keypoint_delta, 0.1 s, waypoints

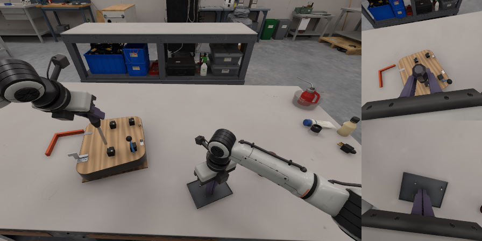R 109 583 282, 0 100 0, 90 0 44, 2. L -291 344 423, 2 80 60, 100 0 -4, 31. Base. Camera 598, 0 66 76, 100 0 0

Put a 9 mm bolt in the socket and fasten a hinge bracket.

R500496500504500502496500498 L501499499489500501508500500 B500500500
